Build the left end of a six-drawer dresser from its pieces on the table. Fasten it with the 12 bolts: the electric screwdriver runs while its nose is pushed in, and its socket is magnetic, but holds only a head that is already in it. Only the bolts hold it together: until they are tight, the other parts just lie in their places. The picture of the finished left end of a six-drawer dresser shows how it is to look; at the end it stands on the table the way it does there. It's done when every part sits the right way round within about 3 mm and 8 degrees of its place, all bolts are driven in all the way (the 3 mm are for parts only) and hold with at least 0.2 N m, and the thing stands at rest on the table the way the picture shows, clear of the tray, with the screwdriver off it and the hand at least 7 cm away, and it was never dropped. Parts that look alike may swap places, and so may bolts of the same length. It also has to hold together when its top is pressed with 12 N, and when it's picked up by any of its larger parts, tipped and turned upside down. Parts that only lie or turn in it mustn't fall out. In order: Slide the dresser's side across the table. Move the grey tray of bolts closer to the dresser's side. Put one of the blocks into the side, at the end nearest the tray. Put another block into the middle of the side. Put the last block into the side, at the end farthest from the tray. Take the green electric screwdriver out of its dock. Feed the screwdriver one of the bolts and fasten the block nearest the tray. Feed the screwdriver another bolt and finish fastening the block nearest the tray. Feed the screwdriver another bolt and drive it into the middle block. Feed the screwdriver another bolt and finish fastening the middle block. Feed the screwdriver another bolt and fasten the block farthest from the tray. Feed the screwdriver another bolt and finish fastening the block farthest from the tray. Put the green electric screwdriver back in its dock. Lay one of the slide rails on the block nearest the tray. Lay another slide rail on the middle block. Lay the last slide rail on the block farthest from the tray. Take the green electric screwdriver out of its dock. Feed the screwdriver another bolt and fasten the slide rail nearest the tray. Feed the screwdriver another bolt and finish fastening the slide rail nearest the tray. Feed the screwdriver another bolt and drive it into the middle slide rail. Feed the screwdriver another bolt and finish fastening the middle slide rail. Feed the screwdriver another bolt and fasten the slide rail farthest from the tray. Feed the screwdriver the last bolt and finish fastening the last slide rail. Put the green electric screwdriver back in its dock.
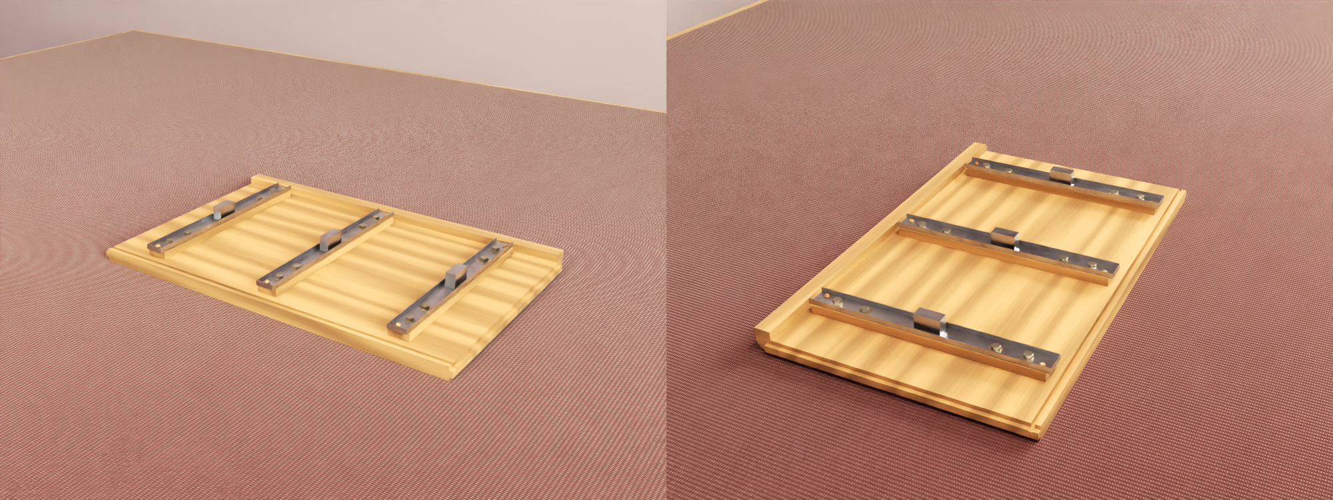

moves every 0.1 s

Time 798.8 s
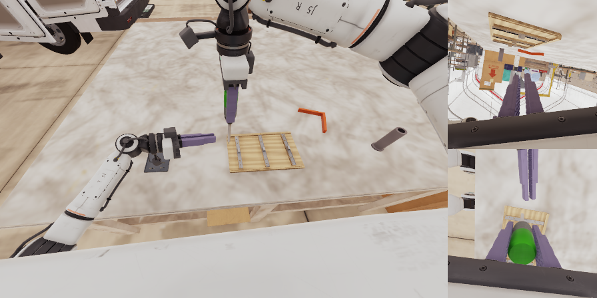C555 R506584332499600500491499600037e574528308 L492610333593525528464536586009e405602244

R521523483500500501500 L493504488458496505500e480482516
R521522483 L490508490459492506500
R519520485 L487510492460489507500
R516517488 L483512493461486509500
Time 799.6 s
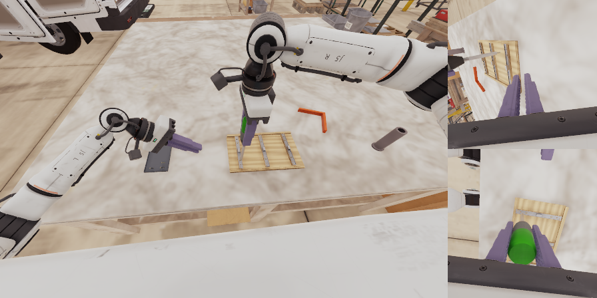C555 R518598323498600500492500600037e590536303 L476619328570570511432571481009e392586255

R500501500 L472511499470472512500
L472510499473471511500e498492507
L471509499475469511500
L470509499477467512500
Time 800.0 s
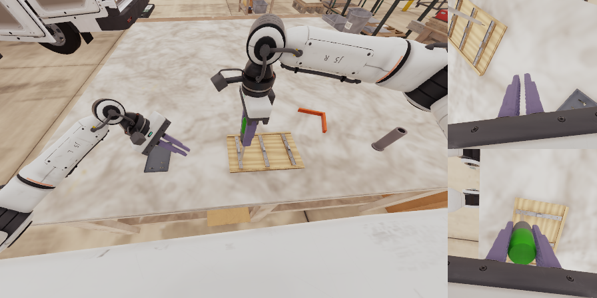C555 R518598323498600500491500600037e590537303 L463624329552585508444541427009e390582258

L469510498479465512500
L469511498481464511500
L470511498482464511500
L474510498485467510500
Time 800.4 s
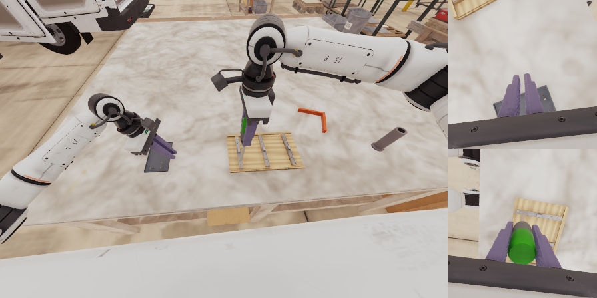C555 R518598323498600500491500600037e590537303 L449629328533594505489509401009e389579259

L480508498489473508500
L486506498493482506500
L492503499496489504500
L496501500
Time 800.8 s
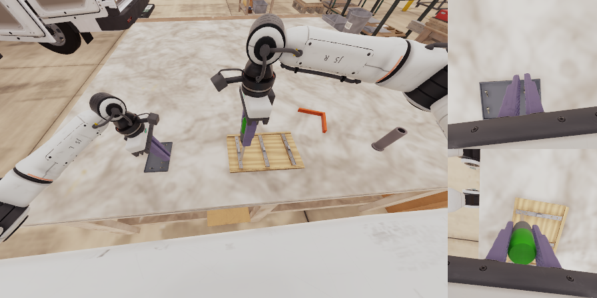C555 R518598323498600500491500600037e590537303 L443632328524597503514500401009e389579260

hold
hold
hold
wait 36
R500502499
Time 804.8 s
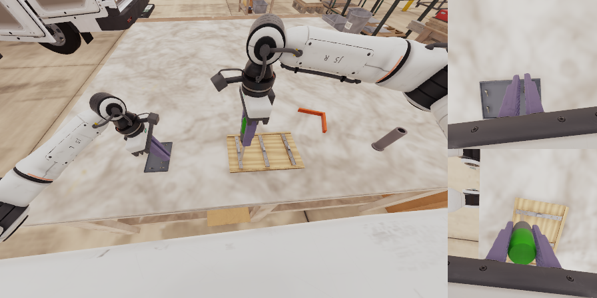C555 R518598323498600500491500600037e590537303 L443632328524597503513500401009e389579260

R500505498
R500508497
R500509496501500500500
R500508497
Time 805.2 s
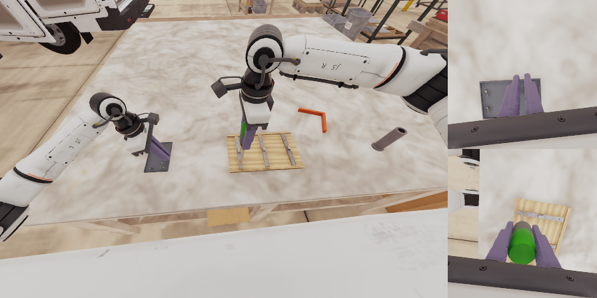C555 R518602322498600501491499600037e591538303 L443632328524597503513500401009e389579260

R500506499
R501504500
R501502500
R500501500
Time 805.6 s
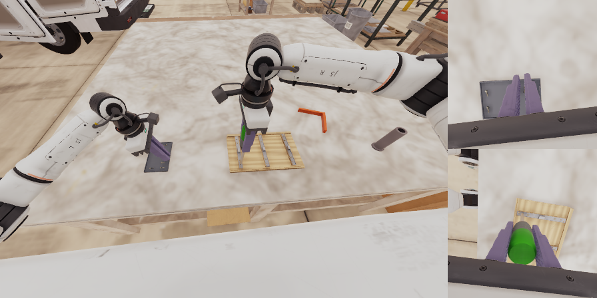C555 R518604321498600501491499600037e591540303 L443632328524597503513500401009e389579260

R500501500
R500501500
hold
R500500499
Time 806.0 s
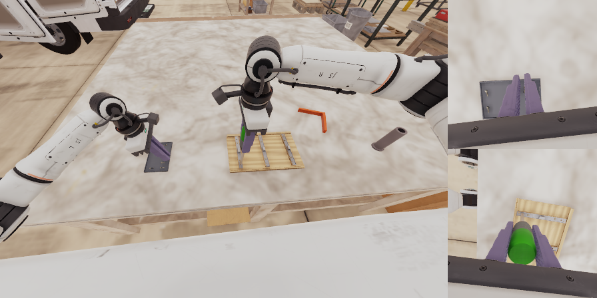C555 R518605321498600501491499600037e591540303 L443632328524597503513500401009e389579260

hold
R501499500
hold
hold
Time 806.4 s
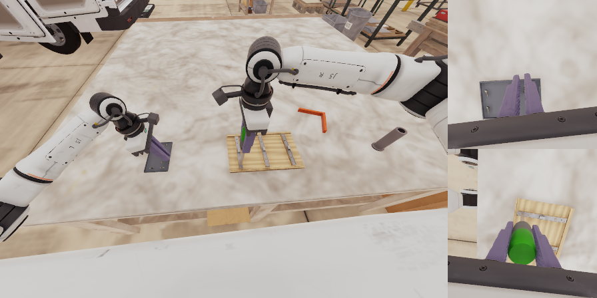C555 R518605321498600501491499600037e591540303 L443632328524597503513500401009e389579260

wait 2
R500502499
R500504499
R500505499
R500505499
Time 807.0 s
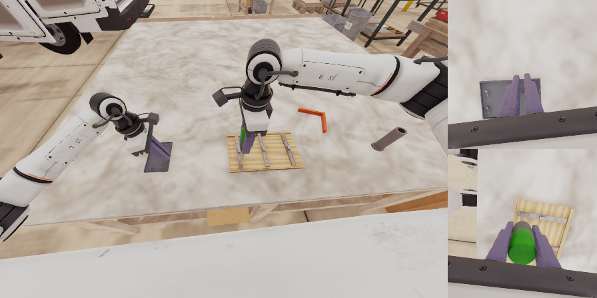C555 R518606321497600501491499600037e591541303 L443632328524597503513500401009e389579260

hold
R501504499
hold
hold
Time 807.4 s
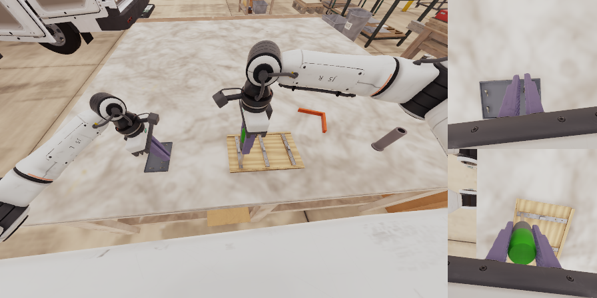C555 R518607321497600501491498600037e592541303 L443632328524597503513500401009e389579260

R501504500
hold
hold
hold
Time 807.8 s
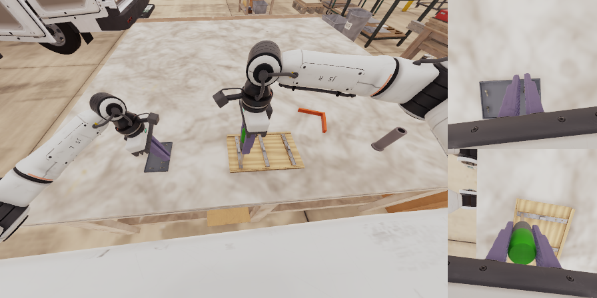C555 R518607321497600501491499600037e592541303 L443632328524597503513500401009e389579260

hold
hold
Re498510500
R500504500
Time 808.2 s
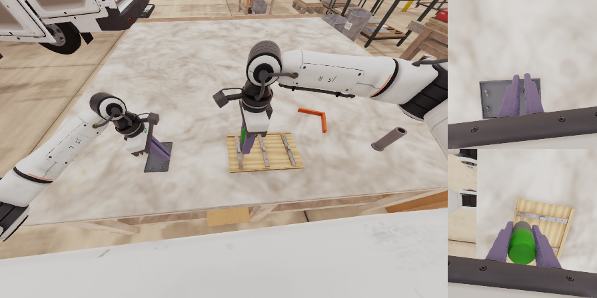C555 R518607321497600501491499600037e592542303 L443632328524597503513500401009e390579261

hold
hold
R501504499
hold
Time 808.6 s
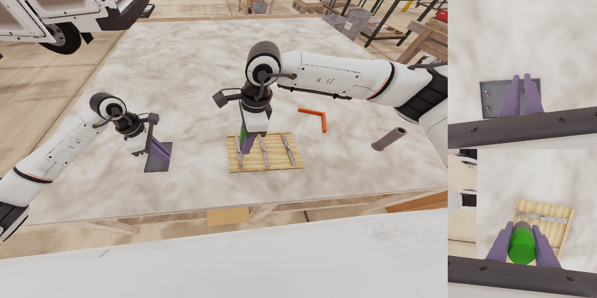C555 R518607321497600501491499600037e591543303 L443632328524597503513500401009e389579260

hold
R500504500
R500505500
hold
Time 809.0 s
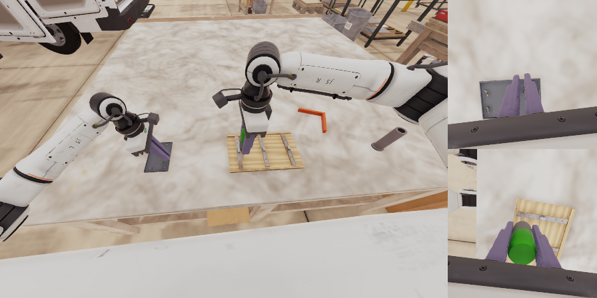C555 R518607321498600501491499600037e591543303 L443632328524597503513500401009e389579260

hold
hold
hold
hold
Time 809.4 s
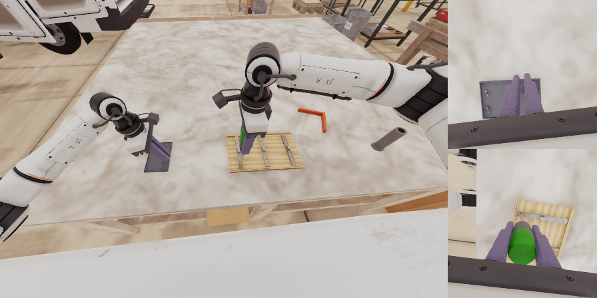C555 R518607321497600501491499600037e591543303 L443632328524597503513500401009e389579260

hold
hold
hold
hold
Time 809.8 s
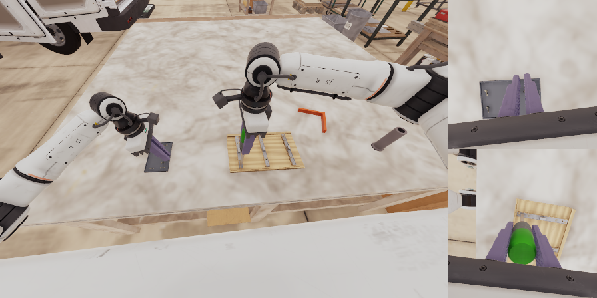C555 R518607321497600501491499600037e591543303 L443632328524597503513500401009e389579260

hold
hold
hold
R501504499
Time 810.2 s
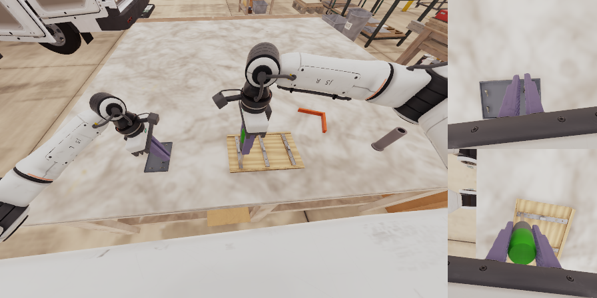C555 R518607321497600501491499600037e591543303 L443632328524597503513500401009e389579260

hold
hold
hold
hold
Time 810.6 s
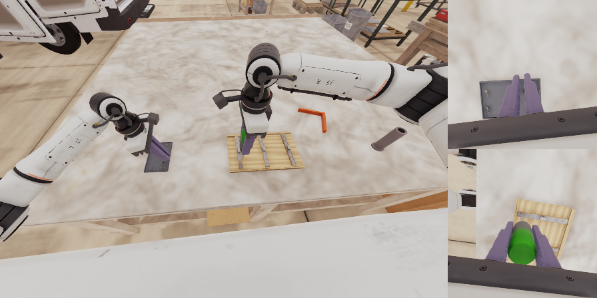C555 R518608321497600501491499600037e591543303 L443632328524597503513500401009e389579260

hold
R501504500
hold
hold
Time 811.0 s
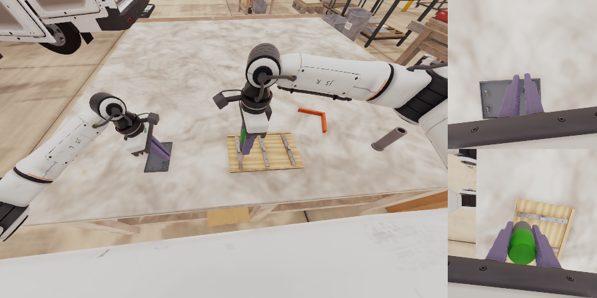C555 R518608321497600501491499600037e591544303 L443632328524597503513500401009e389579260

R500504499
hold
hold
R501504500
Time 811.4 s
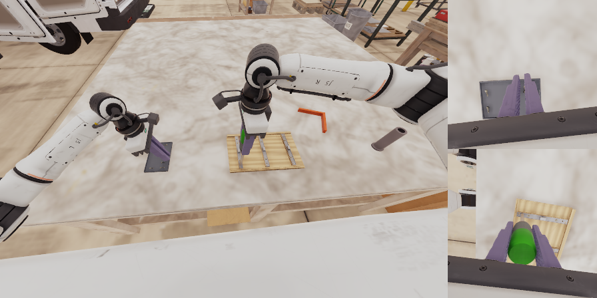C555 R518608321497600501491498600037e591544303 L443632328524597503513500401009e389579260

L499502500
L497505500500501500500
L494509499500503500500
L491513498500504500500
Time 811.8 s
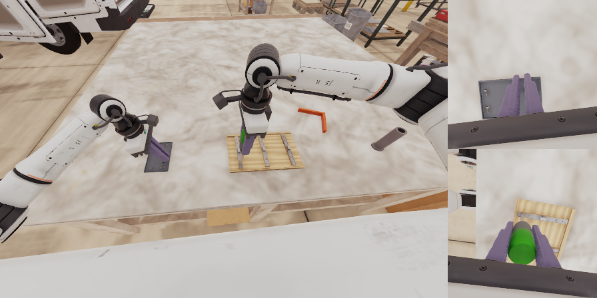C555 R518608321497600501491499600037e591544303 L442634328524597503511500401009e389579260

L492514499500504500500
L494513500
L496510499500501500500
L498508499
